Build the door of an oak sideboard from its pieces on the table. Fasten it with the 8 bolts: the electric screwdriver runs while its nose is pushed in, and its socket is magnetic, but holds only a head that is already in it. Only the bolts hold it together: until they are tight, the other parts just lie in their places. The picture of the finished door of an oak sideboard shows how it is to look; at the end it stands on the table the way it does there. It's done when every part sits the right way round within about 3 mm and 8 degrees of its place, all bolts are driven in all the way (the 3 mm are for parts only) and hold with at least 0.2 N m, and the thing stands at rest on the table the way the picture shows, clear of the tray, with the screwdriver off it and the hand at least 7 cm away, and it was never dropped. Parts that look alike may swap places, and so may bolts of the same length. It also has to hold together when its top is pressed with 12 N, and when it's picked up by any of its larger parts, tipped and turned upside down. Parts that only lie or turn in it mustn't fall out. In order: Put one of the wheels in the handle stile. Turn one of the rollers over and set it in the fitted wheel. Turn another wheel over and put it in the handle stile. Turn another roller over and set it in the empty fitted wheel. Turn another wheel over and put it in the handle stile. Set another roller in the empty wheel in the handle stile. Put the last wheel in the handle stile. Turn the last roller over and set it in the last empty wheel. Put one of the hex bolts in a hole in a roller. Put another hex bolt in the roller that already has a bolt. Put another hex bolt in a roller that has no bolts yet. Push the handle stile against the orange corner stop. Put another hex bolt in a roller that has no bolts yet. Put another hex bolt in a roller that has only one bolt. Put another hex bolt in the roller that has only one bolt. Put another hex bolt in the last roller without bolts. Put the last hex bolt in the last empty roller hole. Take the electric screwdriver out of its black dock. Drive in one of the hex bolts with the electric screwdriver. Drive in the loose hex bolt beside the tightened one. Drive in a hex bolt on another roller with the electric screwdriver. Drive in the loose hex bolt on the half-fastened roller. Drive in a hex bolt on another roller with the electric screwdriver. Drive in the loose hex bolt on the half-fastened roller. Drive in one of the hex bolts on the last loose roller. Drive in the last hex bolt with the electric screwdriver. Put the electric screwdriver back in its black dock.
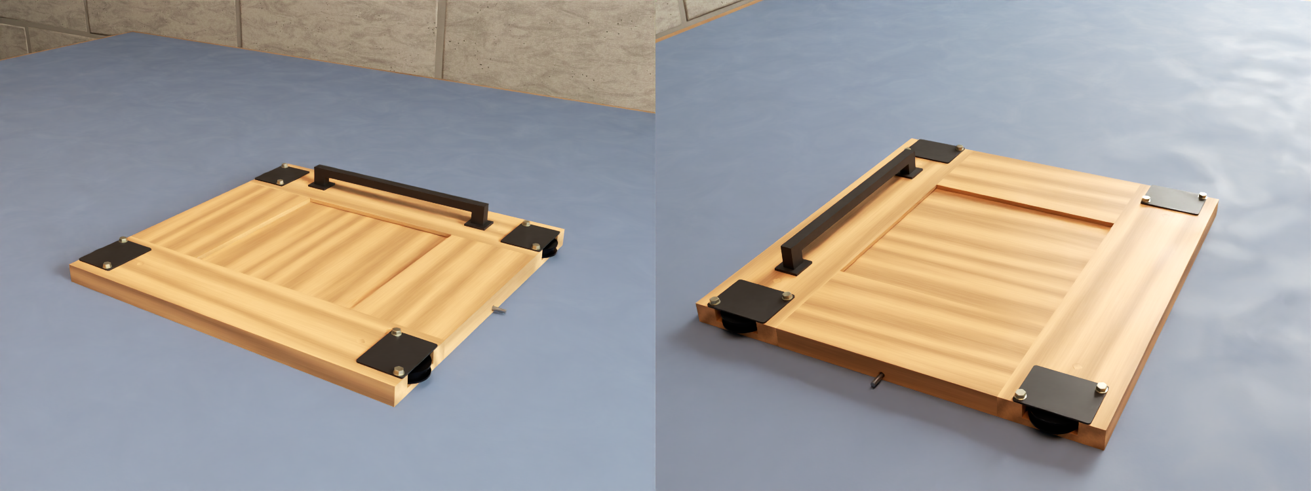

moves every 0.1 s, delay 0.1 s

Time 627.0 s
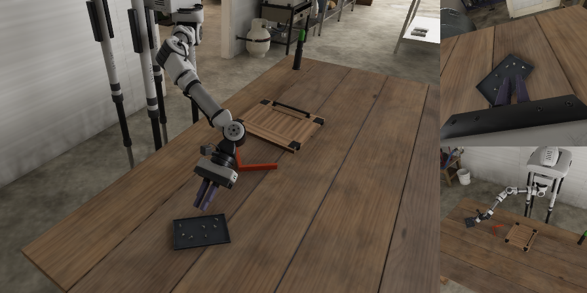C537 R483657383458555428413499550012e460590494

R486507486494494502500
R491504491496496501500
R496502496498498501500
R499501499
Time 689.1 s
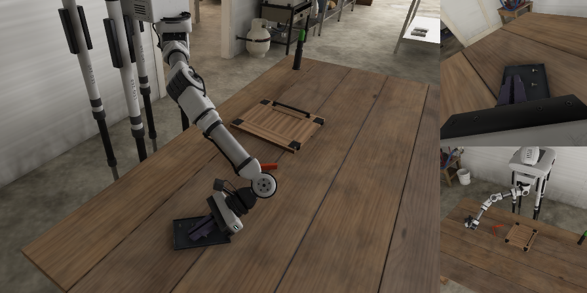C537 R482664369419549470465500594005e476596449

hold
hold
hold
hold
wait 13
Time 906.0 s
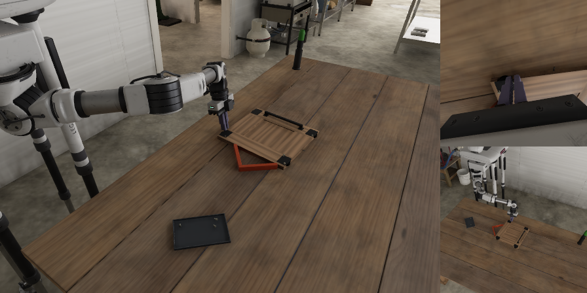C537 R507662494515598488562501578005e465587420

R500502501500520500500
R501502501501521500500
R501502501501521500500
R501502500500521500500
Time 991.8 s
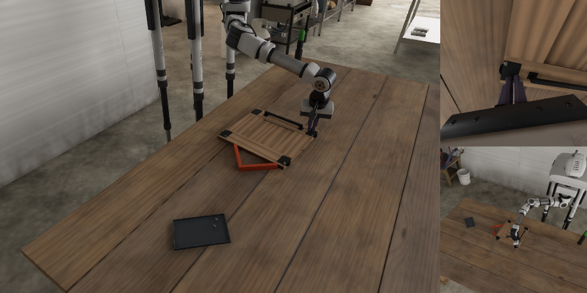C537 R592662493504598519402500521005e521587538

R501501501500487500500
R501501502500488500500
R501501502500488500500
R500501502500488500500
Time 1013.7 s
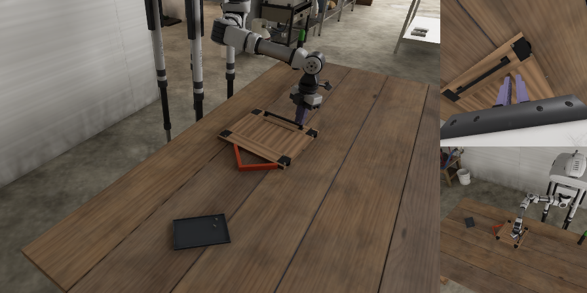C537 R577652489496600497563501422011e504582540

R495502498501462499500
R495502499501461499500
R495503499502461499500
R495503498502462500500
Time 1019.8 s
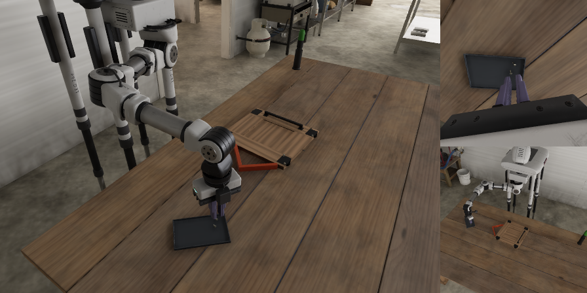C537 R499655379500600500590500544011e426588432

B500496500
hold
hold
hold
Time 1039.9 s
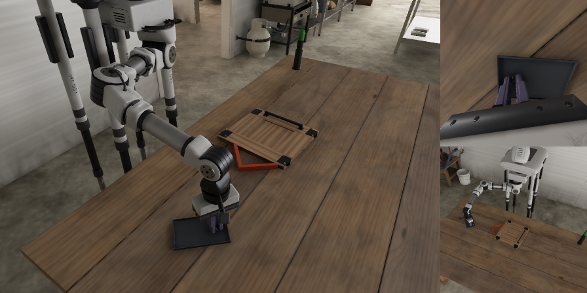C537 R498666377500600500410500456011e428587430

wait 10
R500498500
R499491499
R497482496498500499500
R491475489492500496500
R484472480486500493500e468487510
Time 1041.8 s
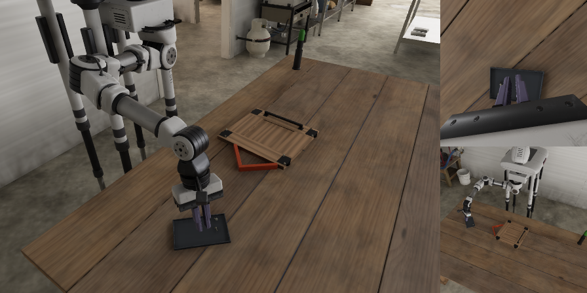C537 R489652366512596474410500456011e411580436

R463499459471500485500
R463507460472499486500
R467515464474499487500
R471520469477500488500
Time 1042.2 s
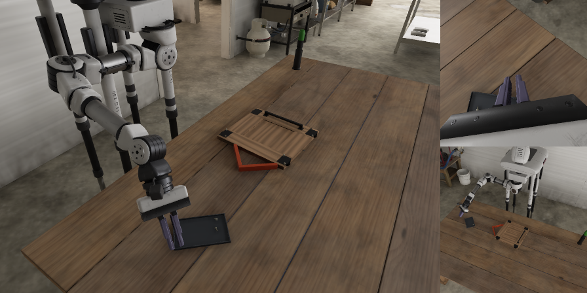C537 R472650347531571437411500455011e390591447

R477521474481500490500
R482518478485500492500
R488513484490500495500
R493508490493500497500
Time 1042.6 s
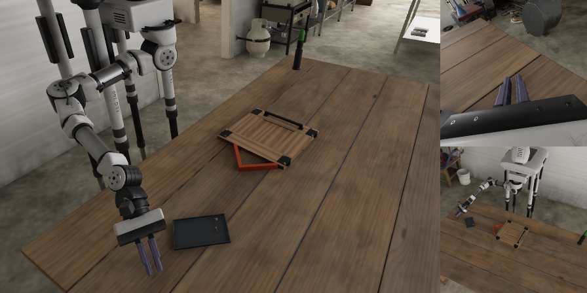C537 R464657338539551423411500455011e385608452

R497503495
hold
hold
hold
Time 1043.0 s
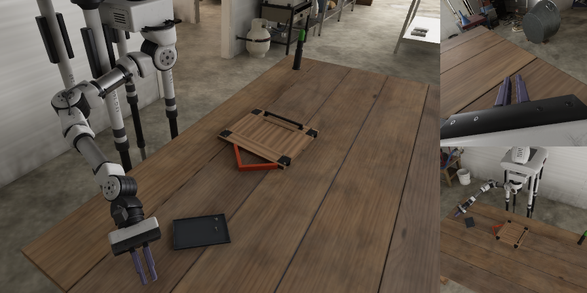C537 R462659335540545420411500455011e385614453

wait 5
B500503500
B500509500
B500516500
B500522500
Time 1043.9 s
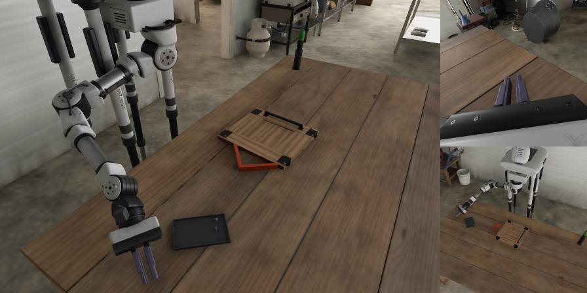C537 R463659337540545420411500455011e387614456

B500527500
B500532500
B500536500
B500540499
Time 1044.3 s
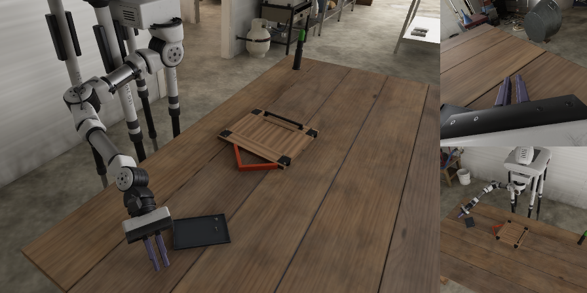C537 R470659347540545420411500455011e394614466

B500542499
B500544500
B500544500
B500543500
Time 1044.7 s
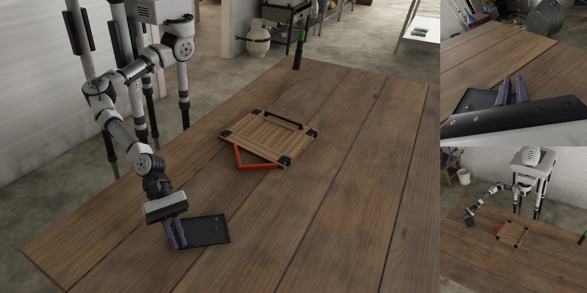C537 R479659361540545420411500455011e404614481

B500541499
B500538500
B500534500
B500530500
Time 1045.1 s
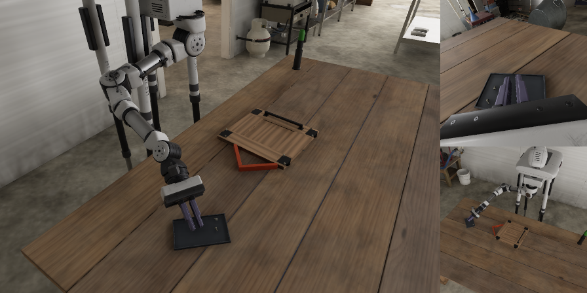C537 R488659375540545420411500455011e413614494

B500525500
B500519500
B500513500
B500507500
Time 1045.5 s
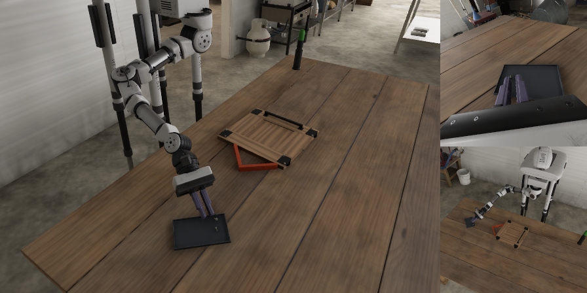C537 R494659383540545420411500455011e418614501

hold
hold
hold
hold
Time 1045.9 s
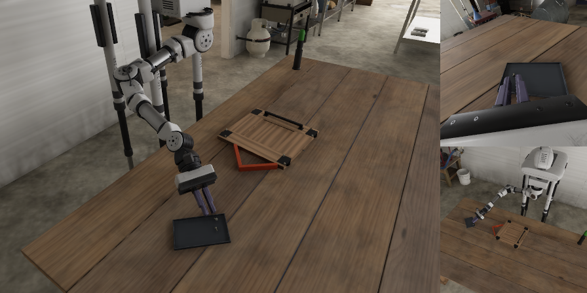C537 R494659384540545420411500455011e418614502

hold
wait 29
R501501499
R503503494
R506505490
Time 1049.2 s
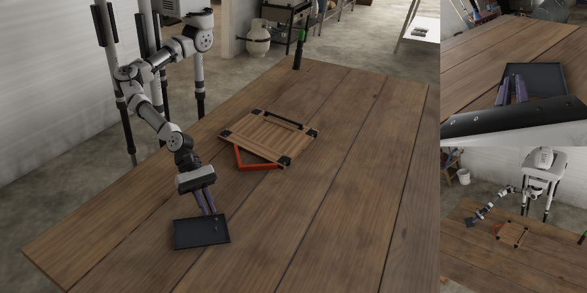C537 R495660383540545420411500455011e419615501

R507506487
R507506488
R506507489
R505508491
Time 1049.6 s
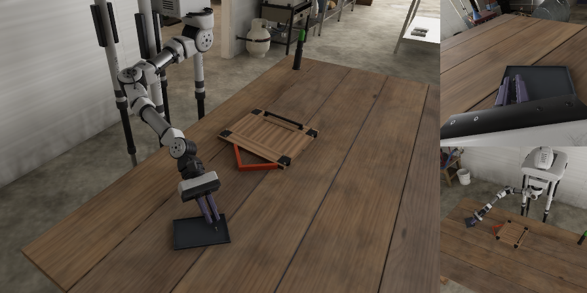C537 R498662378540545420411500455011e424615497

R503507494
R502505498
hold
hold
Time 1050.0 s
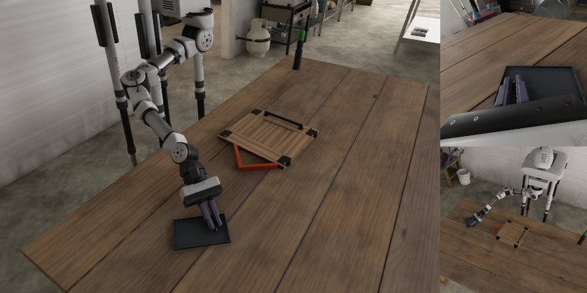C537 R499664376540545420411500455011e426617496

hold
hold
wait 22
R500501500501500500496
hold
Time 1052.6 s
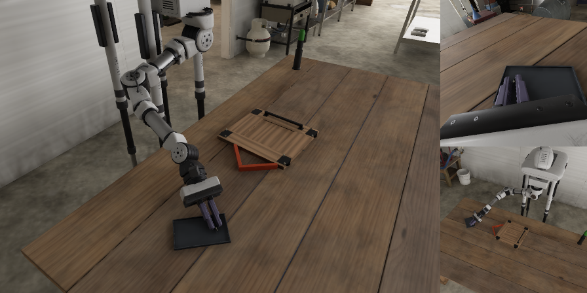C537 R499664376540544420411500455011e426617496

R500501500500500500500
hold
hold
R500502500500500500497
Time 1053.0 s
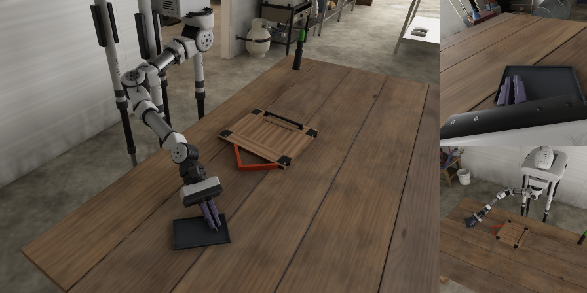C537 R498664376540544420411500455006e425617496

hold
hold
R500502500501500500504
hold
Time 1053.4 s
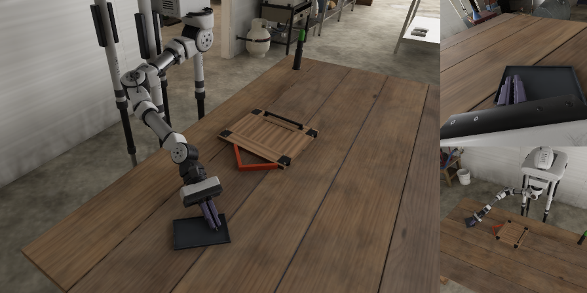C537 R498664377540544420411500455005e425617496

hold
hold
hold
hold
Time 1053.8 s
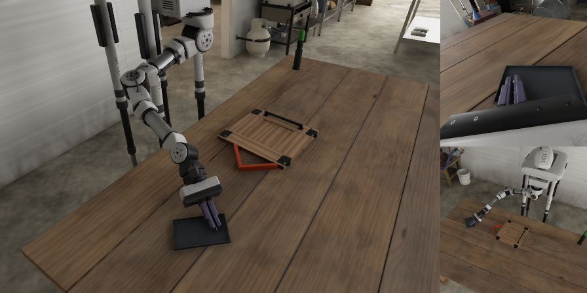C537 R498664377540544420411500455005e425617496

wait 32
R501501500
R500496500
R500488500
R502480504503504502500e497484498
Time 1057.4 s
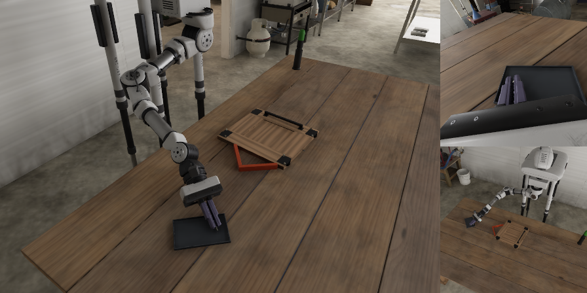C537 R499662377540545420411501455005e425615496

R506478510507508504500
R512478520514515505500
R515478528520521506500
R518480533523525506500e525464479
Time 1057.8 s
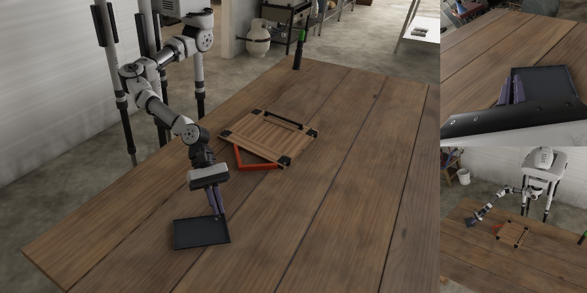C537 R502653384522561424404501473005e427607493

R519485535525526505500
R519490536526526502500
R519494537527526500500
R518498537527526498500
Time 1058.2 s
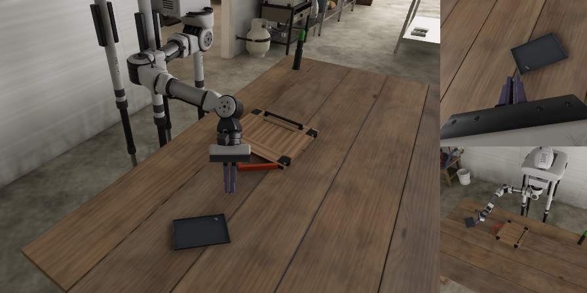C537 R510649398496584447400501510005e440596484

R518500536526526495500
R517503536525527492500
R518506536524527490500
R518508535522525489500
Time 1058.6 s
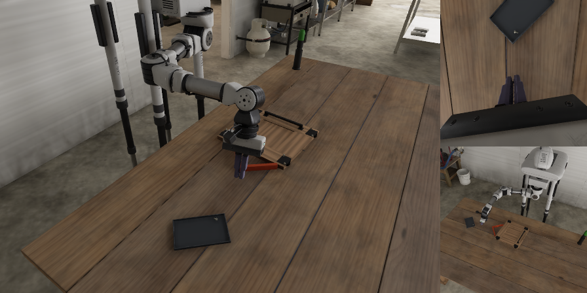C537 R517649413492598482411501546005e451596480

R518509532520523488500
R515509528517520488500
R512508524514517489500
R508506518509513491500
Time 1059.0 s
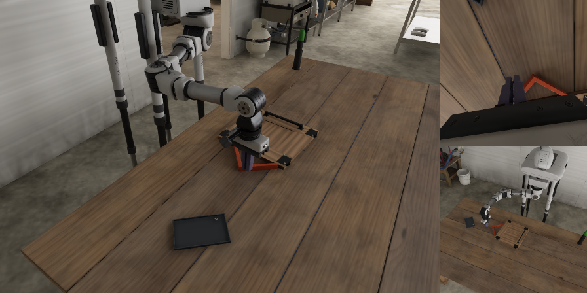C537 R523653425506600507428500570005e452603480

R505504512506509494500
R502503506503505497500
hold
R500500501
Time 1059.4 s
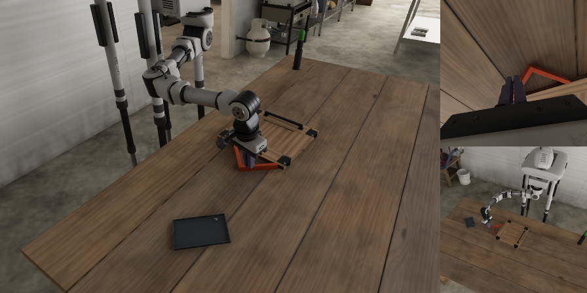C537 R525654428513599511435500576005e450606481

hold
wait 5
B499501500
B498505500
B495510500
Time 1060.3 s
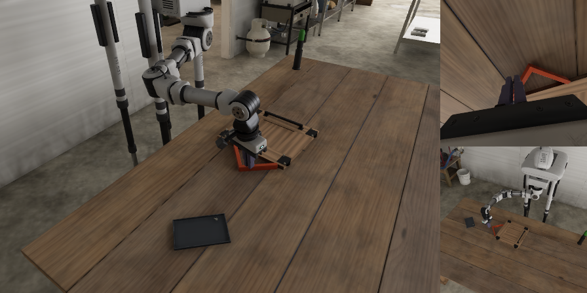C537 R525654429512599511435500576005e450606482

B493516500
B490520500
B489525500
B487528500
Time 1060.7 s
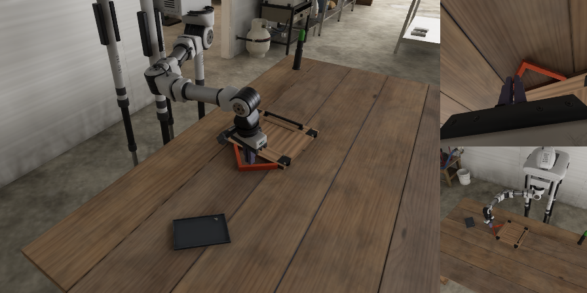C537 R526654436512599511435500576005e451606491

B485532500
B483536500
B482539500
B481541500
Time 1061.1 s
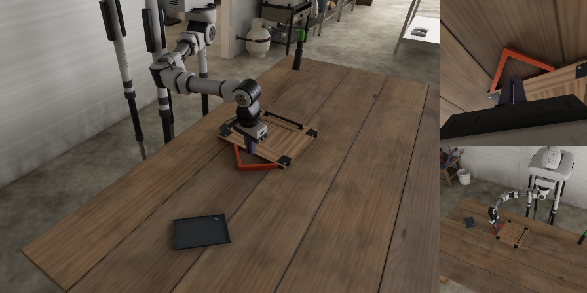C537 R528654451512599511435500576005e454606506

B480543500
B479545499
B478546499
B478546500
